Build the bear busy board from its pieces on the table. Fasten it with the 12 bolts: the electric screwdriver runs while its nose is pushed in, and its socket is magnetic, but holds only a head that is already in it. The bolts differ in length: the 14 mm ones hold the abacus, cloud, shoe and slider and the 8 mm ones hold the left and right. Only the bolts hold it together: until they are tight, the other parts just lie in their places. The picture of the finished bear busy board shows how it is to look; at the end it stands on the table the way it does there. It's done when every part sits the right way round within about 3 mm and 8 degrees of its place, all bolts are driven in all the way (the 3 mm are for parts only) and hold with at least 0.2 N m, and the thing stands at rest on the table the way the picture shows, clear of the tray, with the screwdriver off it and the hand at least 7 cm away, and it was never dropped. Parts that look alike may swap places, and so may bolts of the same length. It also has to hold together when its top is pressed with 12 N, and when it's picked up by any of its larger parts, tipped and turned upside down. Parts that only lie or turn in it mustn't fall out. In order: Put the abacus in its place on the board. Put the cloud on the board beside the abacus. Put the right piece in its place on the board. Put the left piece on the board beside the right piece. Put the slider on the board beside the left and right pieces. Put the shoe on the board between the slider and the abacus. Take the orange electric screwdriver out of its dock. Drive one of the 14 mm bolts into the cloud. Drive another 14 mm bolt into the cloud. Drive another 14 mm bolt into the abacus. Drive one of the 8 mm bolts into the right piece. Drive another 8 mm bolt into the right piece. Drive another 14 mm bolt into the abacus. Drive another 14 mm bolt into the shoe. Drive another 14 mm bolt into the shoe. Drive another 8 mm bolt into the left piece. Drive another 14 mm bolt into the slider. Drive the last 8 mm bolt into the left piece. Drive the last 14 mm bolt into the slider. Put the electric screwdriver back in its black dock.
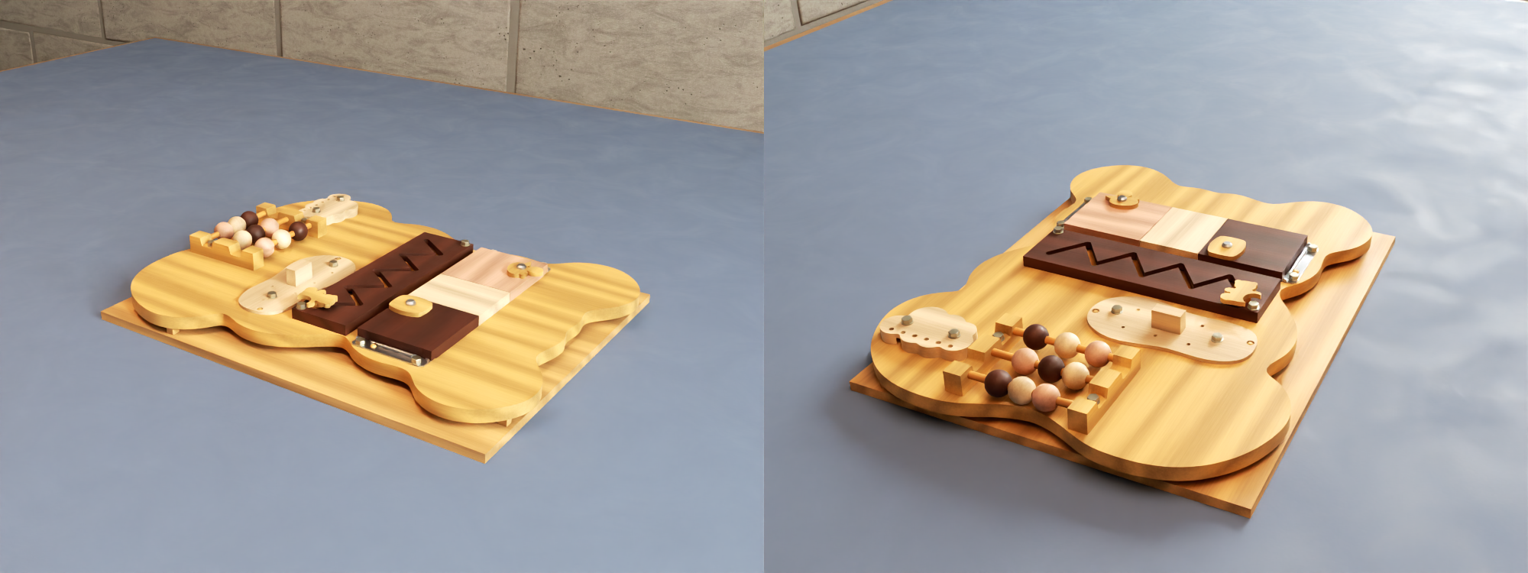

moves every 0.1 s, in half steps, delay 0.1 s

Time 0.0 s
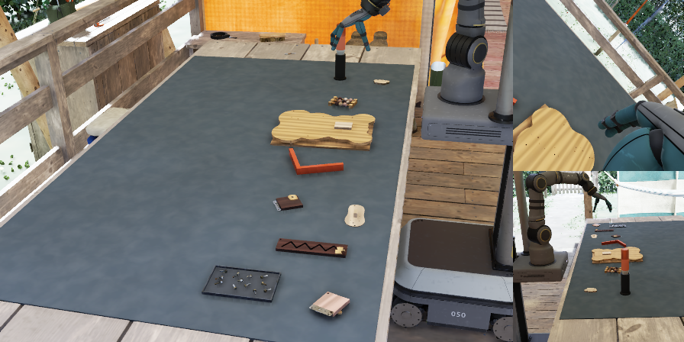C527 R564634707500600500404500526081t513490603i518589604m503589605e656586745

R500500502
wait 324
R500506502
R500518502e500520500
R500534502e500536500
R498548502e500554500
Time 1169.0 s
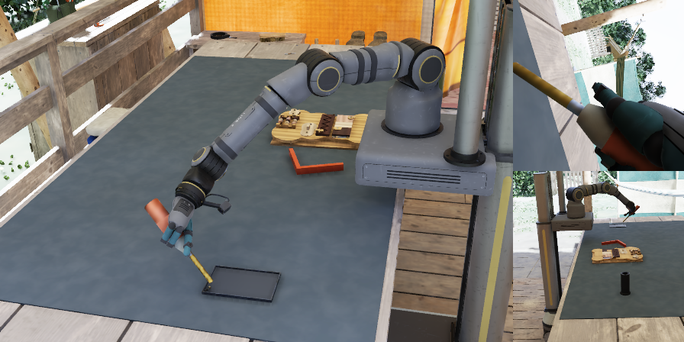C527 R445685529450582474490464407000t558579565i517526567m504521556e531612591

R506524530496534471500
R510522531496534471500
R514522530496536471500
R516520530498536473500
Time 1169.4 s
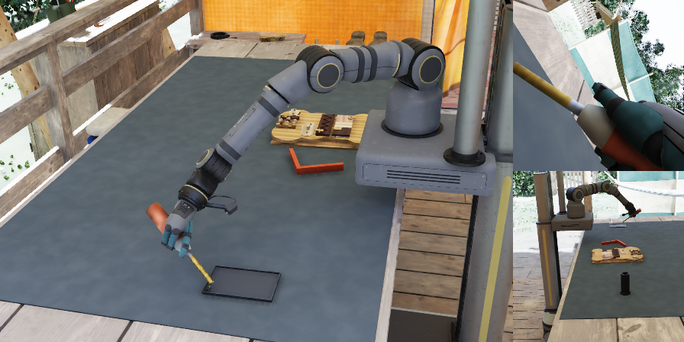C527 R447691535461590481463466413000t558579565i517526567m504521556e531610591

R520520531498536473500
R522518529496536472500
R525518528496538472500
R527516526495538474500
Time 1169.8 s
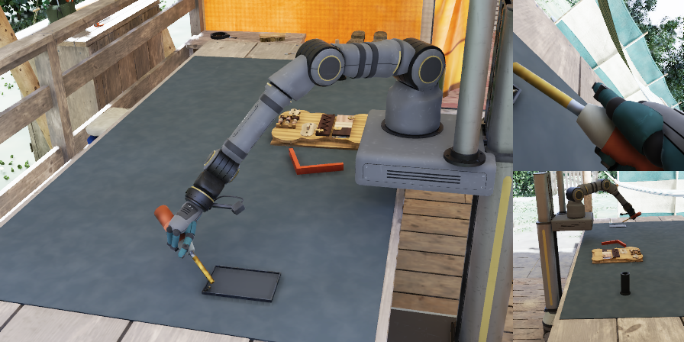C527 R450695540474596486439473425000t558579565i517526567m504521556e531607591

R531514527497538477500
R533514526497538477500
R536512522497538477500
R537510520497540477500
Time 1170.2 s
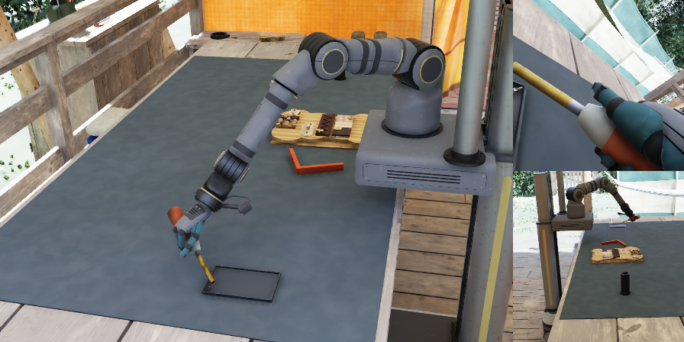C527 R456698544486598488420482443000t558579565i517526567m504521556e533603590

R537508518495540476500
R537506516494540478500
R539506517494540478500
R540506513496540481500
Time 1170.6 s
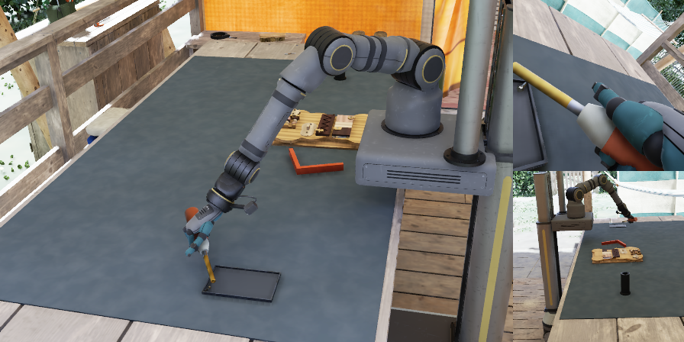C527 R463701548497599487406493466000t558579565i517526567m504521556e537599585

R541504511496540481500
R541504507496540481500
R544502505494542480500
R545500501494542480500
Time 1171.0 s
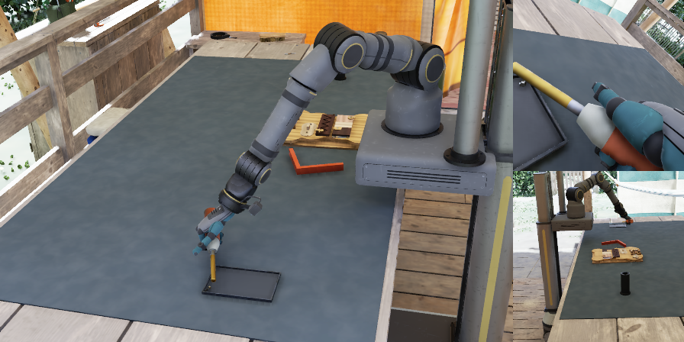C527 R471702549506598483401504491000t558579565i517526567m504521556e541596580

R543498499494542480500
R542498497494540480500
R542498495494540480500
R541496492494540480500
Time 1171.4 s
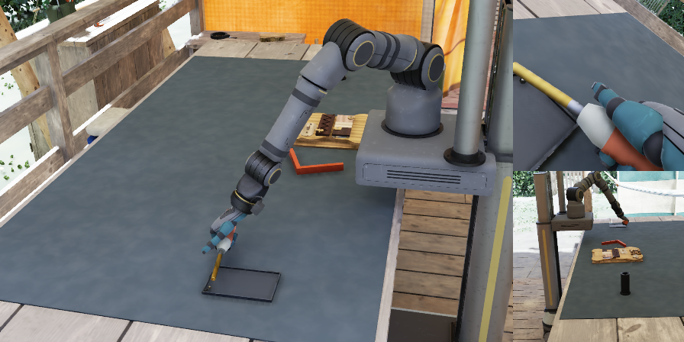C527 R479703549512596476403517517000t558579565i517526567m504521556e545593577

R539494488494540480500
R538492486494540480500
R536490483494540480500
R534490483494540480500
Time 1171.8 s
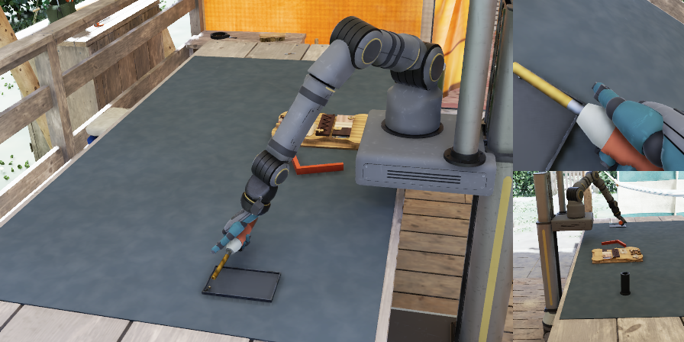C527 R486702546517593468413529540000t558579565i517526567m504521556e549592575

R533490480494540480500
R531490478494540480500
R530490476494540480500
R525490477494540478500
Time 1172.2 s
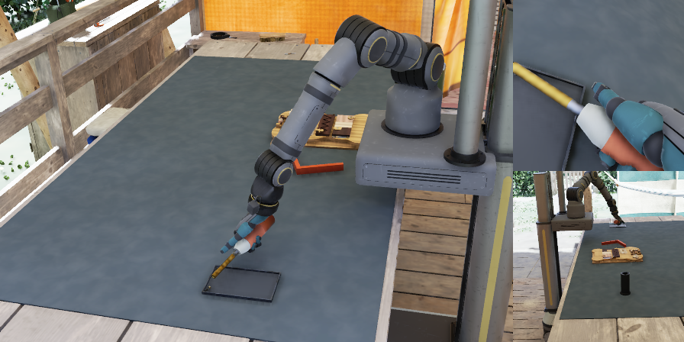C527 R493701542519589459430541559000t558579565i517526567m504521556e551591573

R522488476494540478500
R520488476494540478500
R518486473495538476500
R514484472495538476500
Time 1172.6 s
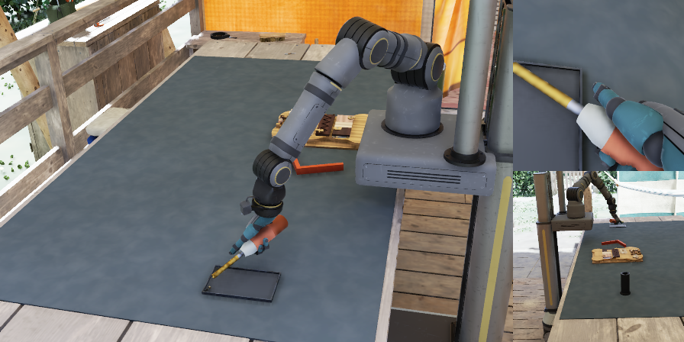C527 R497699537519585451453551572000t558579565i517526567m504521556e551592572

R510480472497538477500
R507482477498532481500
R503488486499520487500
hold
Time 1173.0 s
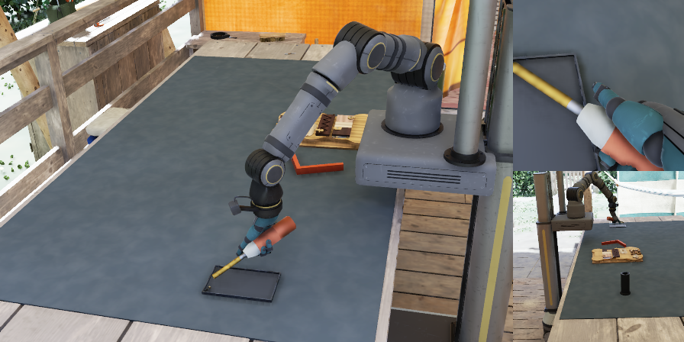C527 R499696531518581445479558579000t558579565i517526567m504521556e550594572

hold
hold
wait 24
R499498504500498500500
R495504513500486500500
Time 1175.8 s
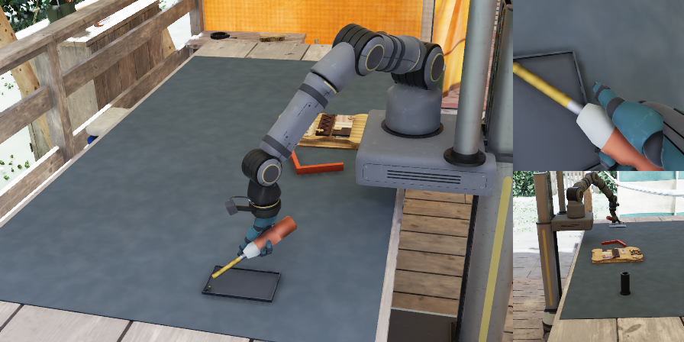C527 R499696530518581444483559579000t558579565i517526567m504521556e549595572

R489512522500472500500
R484516529502464500500
R482516527502466500500
R486514519500478500500
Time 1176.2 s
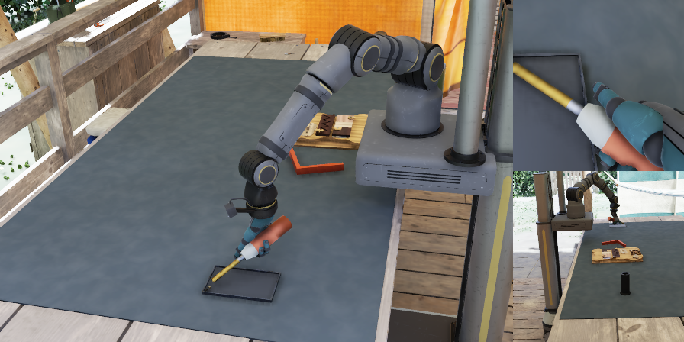C527 R498698533526581447473559576000t558579565i517526567m504521556e547596574

R494512509500490500500
R497506503
hold
hold
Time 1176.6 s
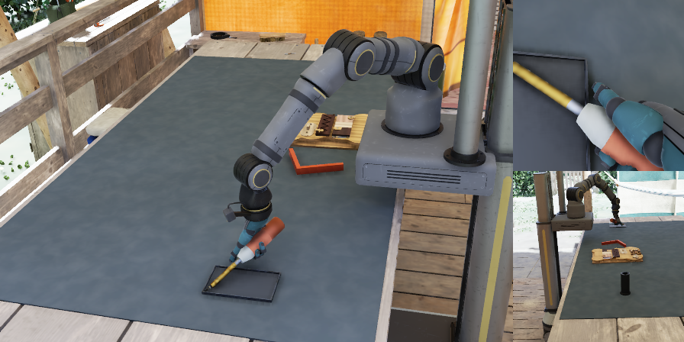C527 R496700535531581450465559573000t558579565i517526567m504521556e545598575

hold
hold
hold
hold
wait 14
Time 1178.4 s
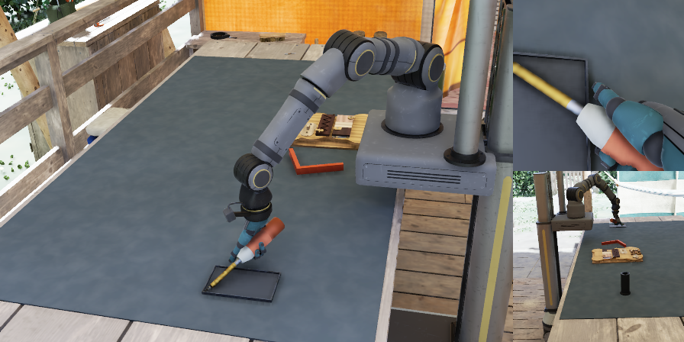C527 R496701535531581450465559573000t558579565i517526567m504521556e545598575

hold
hold
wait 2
R498498500
R497496497
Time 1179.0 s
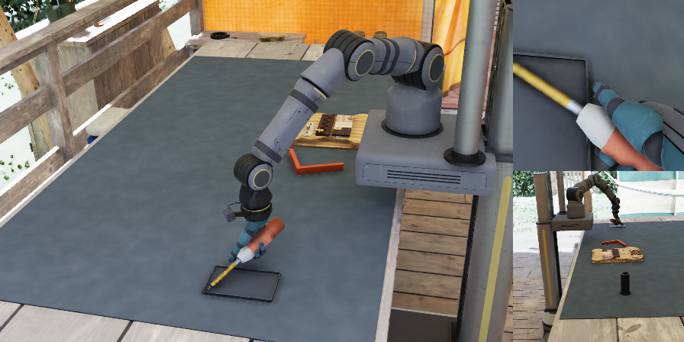C527 R496701535531581450465559573000t558579565i517526567m504521556e545598575

R497496497
R496496499
hold
R496498499502498500500
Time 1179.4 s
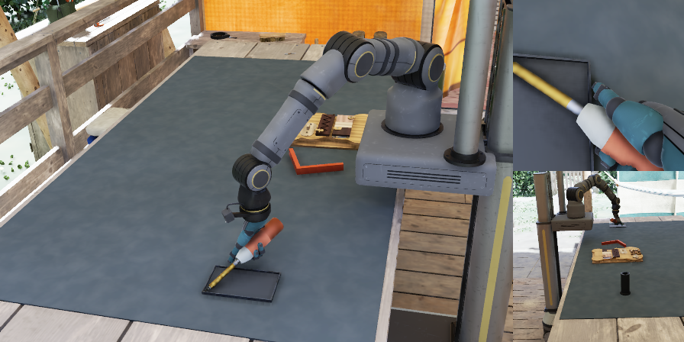C527 R495700534531581450465559573000t558579565i517526567m504521556e545599575

R498498502505496503500
R498500502510494508500
R497500503516492512500
R497500505519490514500
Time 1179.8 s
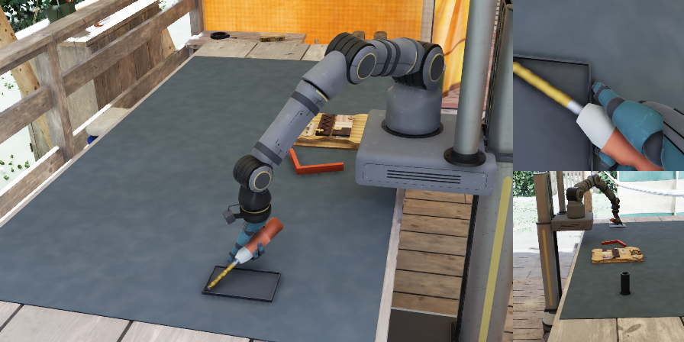C527 R495701535529584454462555574000t557579565i517526567m504521556e545600574

R497500505521488517500
R497502505521488517500
R495502505521488517500
R495500505521488517500
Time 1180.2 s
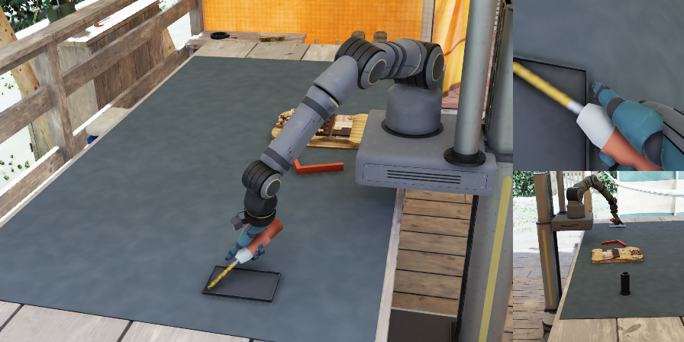C527 R494701536524591466452541578000t557579565i517526567m504521556e550601569

R495500505523488517500
R495500505523488517500
R495500505522488519500
R495498505521488517500
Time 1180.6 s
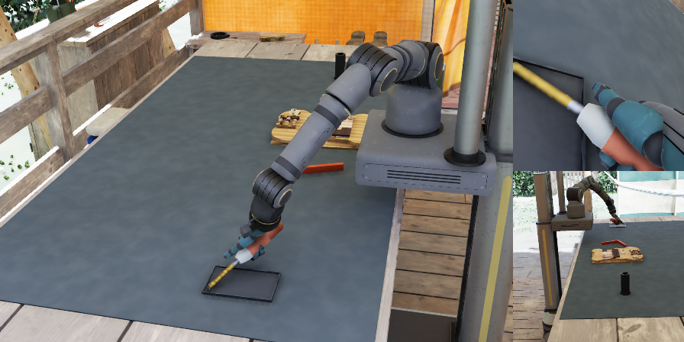C527 R493702538515597480443525579000t557579565i517526567m504521556e554603565

R495498505521488517500
R495498505521488517500
R495498505523488517500
R495498505521488517500
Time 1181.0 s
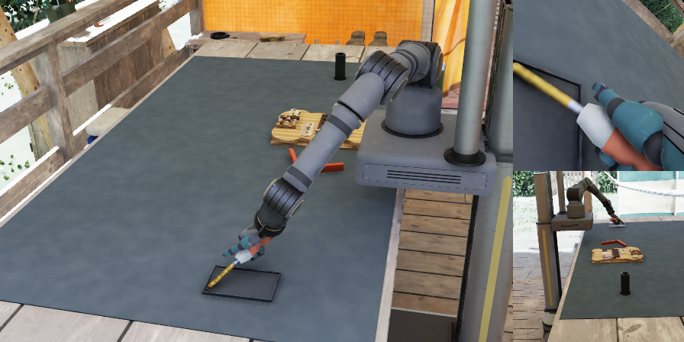C527 R492702539506600494436509577000t557580565i517526567m504521556e559606561

hold
hold
hold
R498496500502498500500
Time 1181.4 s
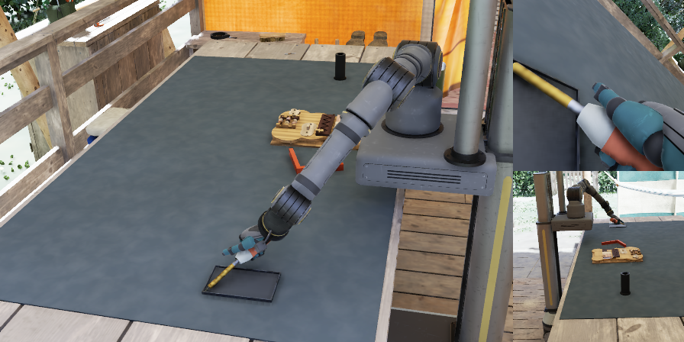C527 R492703540500600501433499574000t557580565i517526567m504521556e562609559

hold
hold
hold
hold
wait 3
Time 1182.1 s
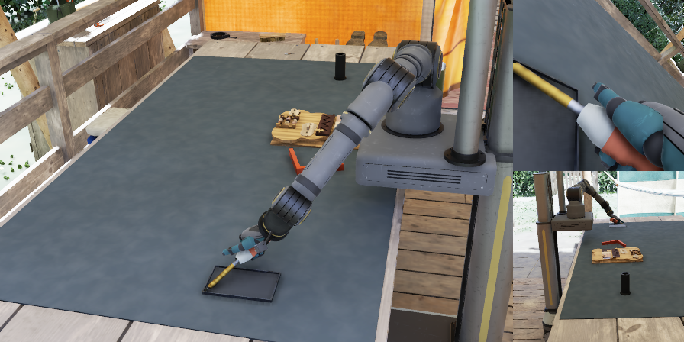C527 R492703540500600502433498574000t557580565i517526567m504521556e563610559

hold
hold
hold
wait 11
R500498500495502497500
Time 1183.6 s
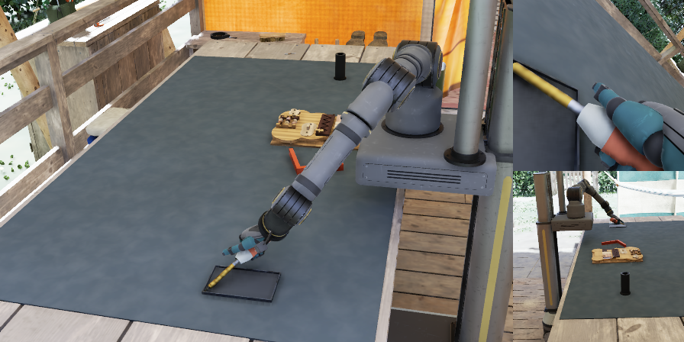C527 R492703540500600502433498574000t557580565i517526567m504521556e563610559

R500498498488504491500
R501496496483508486500
R501494494481508484500
R501494494479510483500
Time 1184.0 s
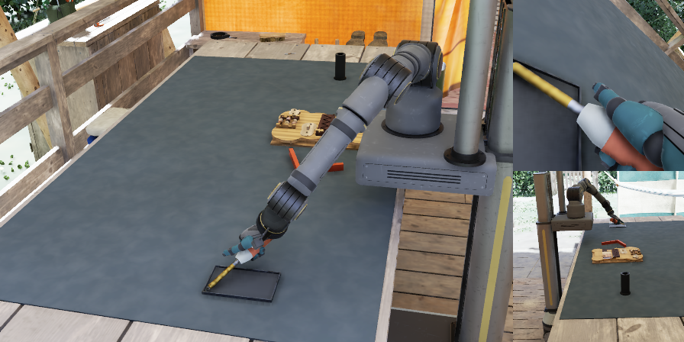C527 R492703539505600495436507577000t557579565i517526567m504521556e561608560

R501494494479510483500
R501494494479510481500
R501494494479510481500
R501494494479510481500
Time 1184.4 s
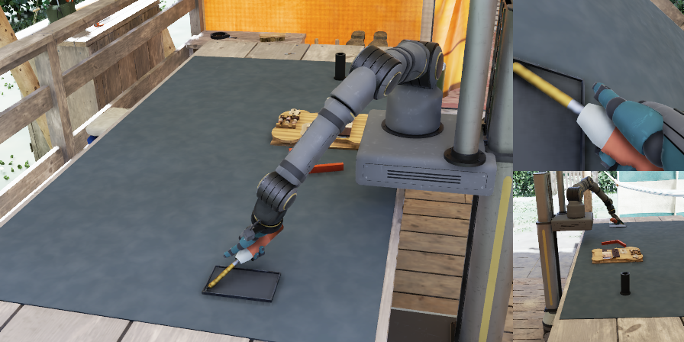C527 R493702538514597482443523579000t557579565i517526567m504521556e556604563

R501494494479510483500
R501494494479510483500
R501494494477510483500
R501492494478508481500
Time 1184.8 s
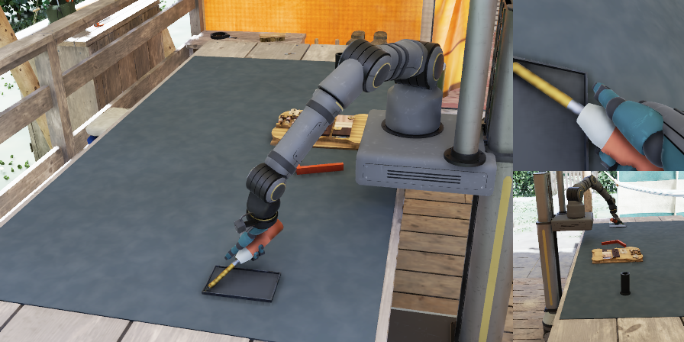C527 R494702536522592468451539578000t557579565i517526567m504521556e552602567

R501492496479508481500
R499492496479508481500
R499492496479510483500
R499492496484508488500
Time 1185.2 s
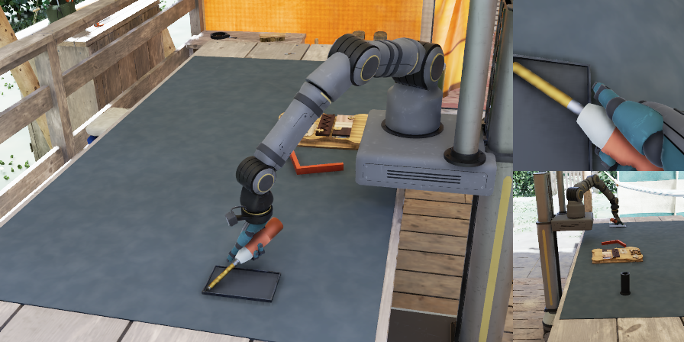C527 R495700535529584455461554575000t557579565i517526567m504521556e547600572

hold
R498496500
hold
hold
R498496500500498500500
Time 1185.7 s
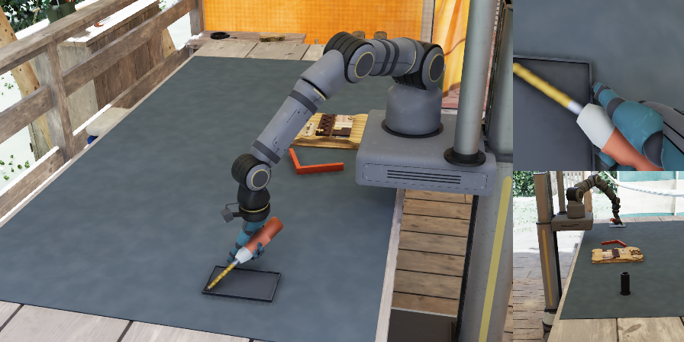C527 R495700534531581450465559573000t557579565i517526567m504521556e544600575

hold
hold
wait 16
R498498502503498503500
R497500503509494506500
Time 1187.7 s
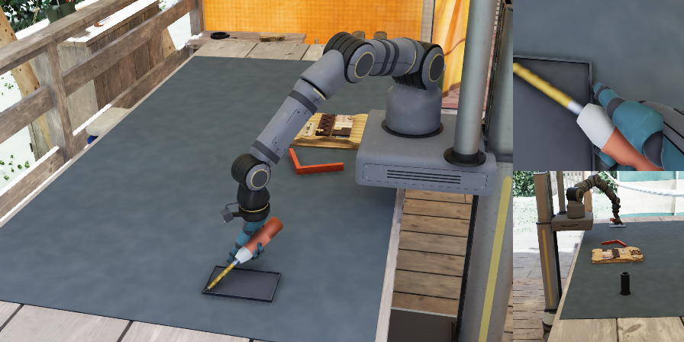C527 R495700534531581450465559573000t557579565i517526567m504521556e544600575

R497502503514492511500
R497502505517490516500
R497500505521488517500
R495500505521488517500
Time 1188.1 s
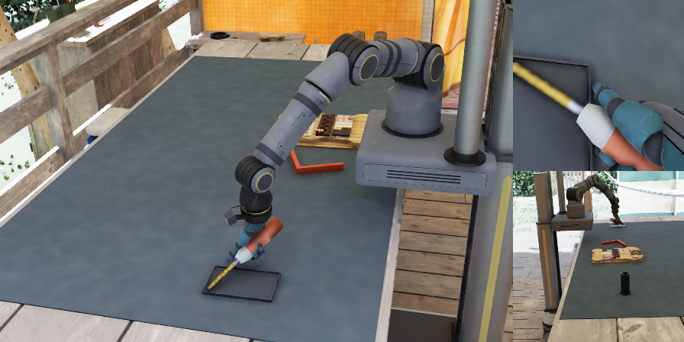C527 R495701535528586457460551576000t557579565i517526567m504521556e547600572

R495500505521488517500
R495500505521488517500
R495500505521488517500
R495500505521488517500
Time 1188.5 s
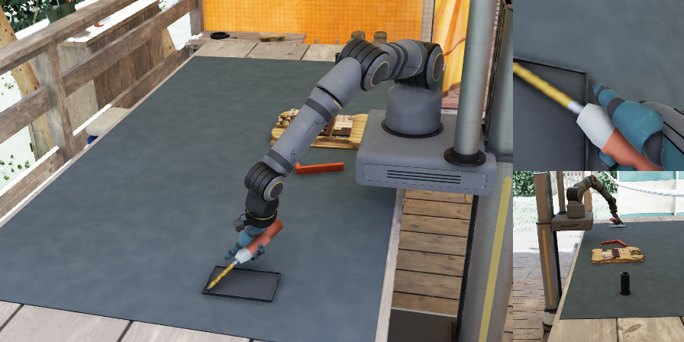C527 R494701536522593470450537578000t557579565i517526567m504521556e551602567

R495500505521488519500
R496500507523488517500
R496500507521488517500
R497500505521490517500
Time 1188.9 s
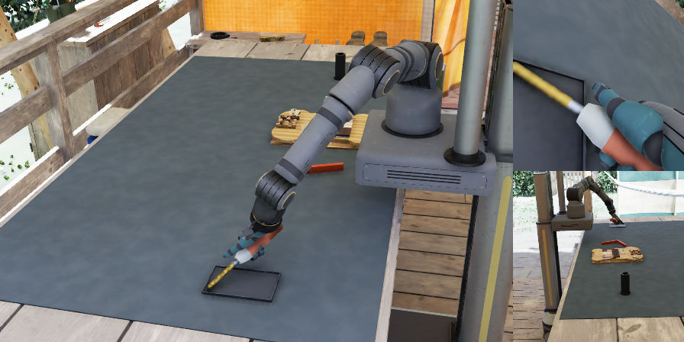C527 R493702538513598484441521578000t557579565i517526567m504521556e556604563

R497500505521490517500
R496500507521490517500
R497500505517490514500
R497498503
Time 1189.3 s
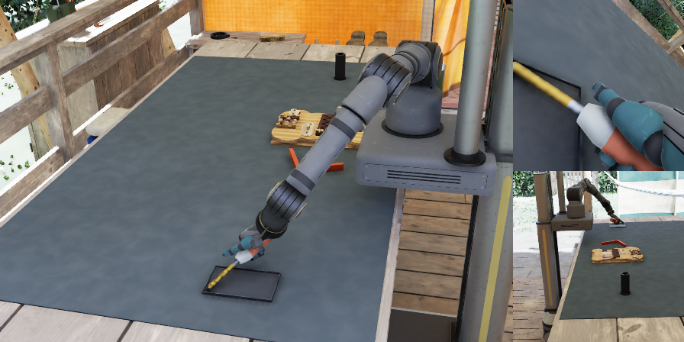C527 R492703539503600497435504576000t557579565i517526567m504521556e561608560

hold
hold
hold
hold
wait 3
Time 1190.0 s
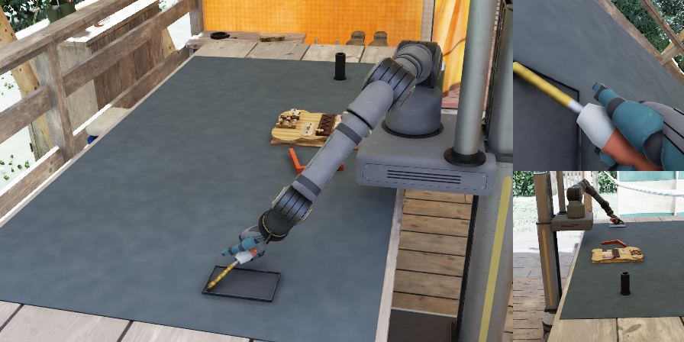C527 R492703539499600501433499574000t557579565i517526567m504521556e563609559

hold
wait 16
R499496504
hold
R501494504
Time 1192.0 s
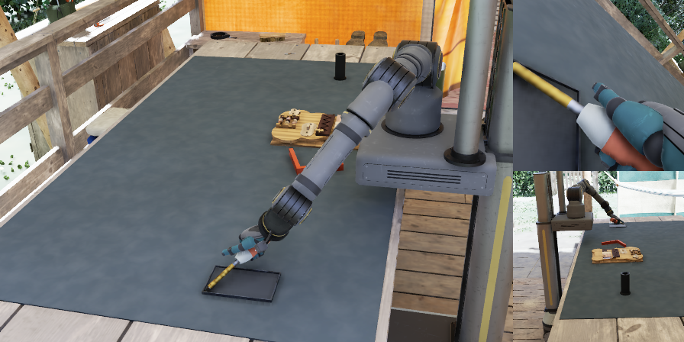C527 R492702540499600501433499574000t557579565i517526567m504521556e563609559

R503492505
R505492507
R506488509
R509480508
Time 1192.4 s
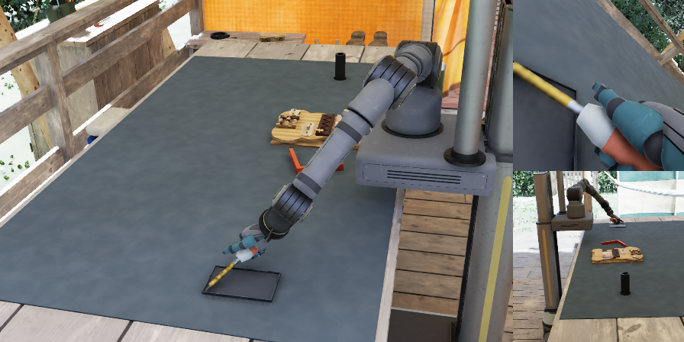C527 R492702540499600501433499574000t557579565i517526567m504521556e563608559

R503454503
R498432498
R494442499
R496468499
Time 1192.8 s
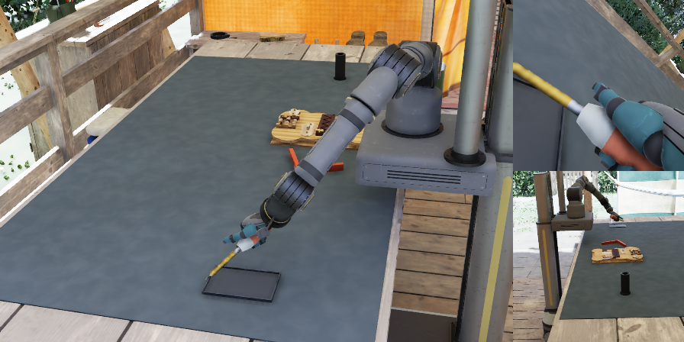C527 R493694540499600501432499574000t557579565i517526567m504521556e565603559

R500490502
hold
hold
hold
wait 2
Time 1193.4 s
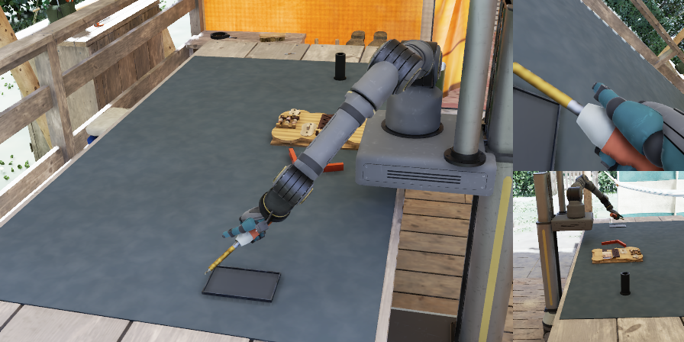C527 R492692540499600501433499574000t557579565i517526567m504521556e565601560

hold
hold
hold
hold
R500496502
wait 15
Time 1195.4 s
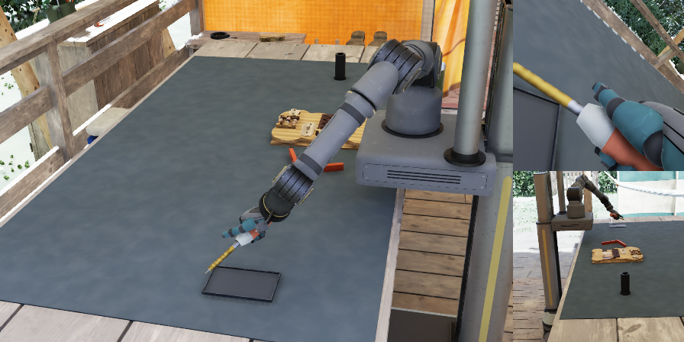C527 R492692540499600501433499574000t557579565i517526567m504521556e565601560

hold
hold
hold
hold
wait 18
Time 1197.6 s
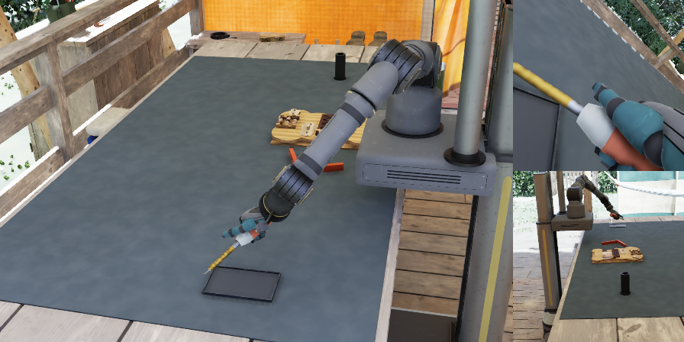C527 R492692540499600501433499574000t557579565i517526567m504521556e565601560

hold
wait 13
R503486525493498496500
R511470562479498491500
R519450592468496487500
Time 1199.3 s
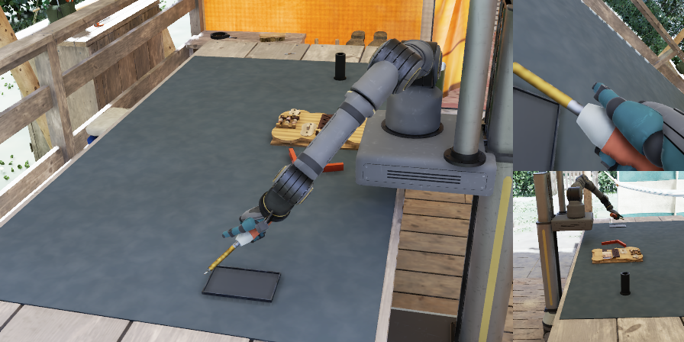C527 R493691541500600500432500574000t557579565i517526567m504521556e565599560

R525438602466494487500
R526432600468494485500
R522430597470494485500
R521436603472492486500
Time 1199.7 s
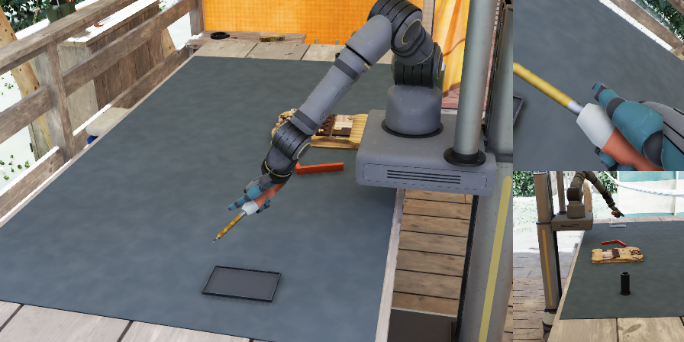C527 R497682557508598481431519569000t557579565i517526567m504521556e566578572

R522448609474490486500
R524462618477488485500
R523474622481488486500
R524480626484488486500
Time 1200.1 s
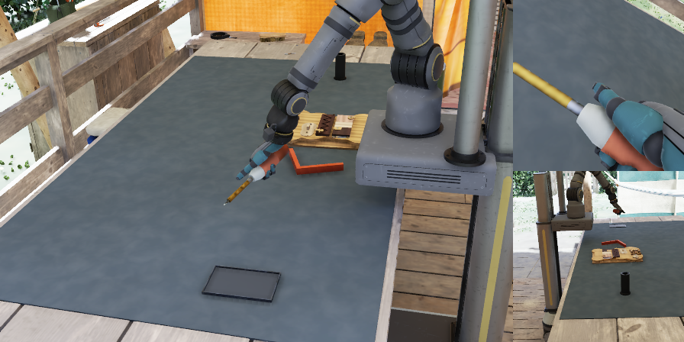C527 R501672576518592465429537561000t557579565i517526567m504521556e565563594

R524482626490488488500
R526478626496488489500
R528476625504486489500
R529474623510488490500
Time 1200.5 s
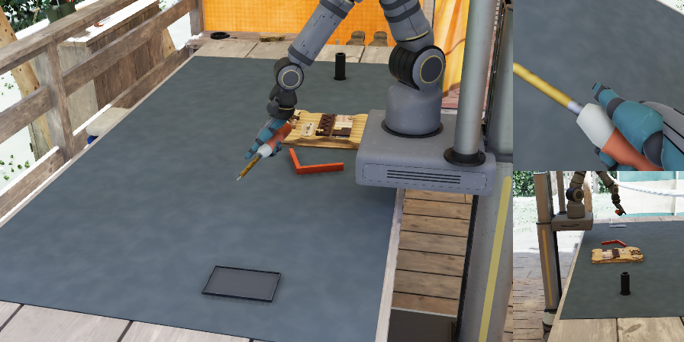C527 R506669598527587460428546552000t557579565i517526567m504521556e566558610

R528470618516488491500
R528466616522488491500
R531462615528490492500
R531460613535492491500
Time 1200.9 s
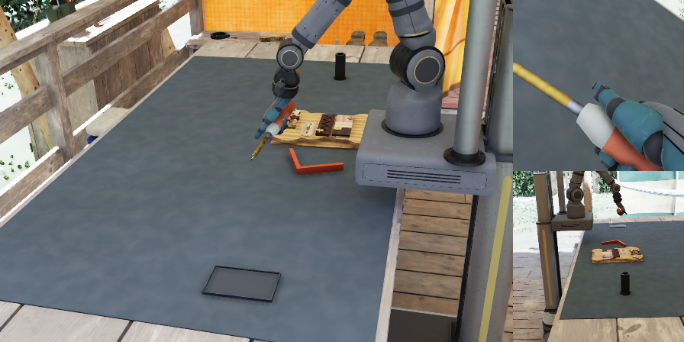C527 R512664620535588469427546550000t557579565i517526567m504521556e572556616

R533456611539492492500
R535456606543492491500
R534454601545494491500
R535456595545496489500
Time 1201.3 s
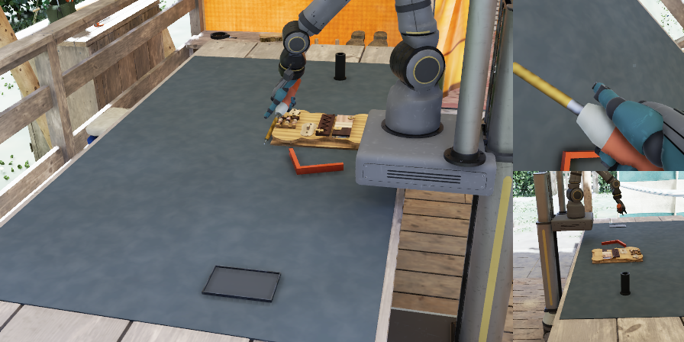C527 R519657640540591490426539556000t557579565i517526567m504521556e579554619

R534458591545496489500
R535462587548498488500
R533464583548500488500
R534468581546500487500
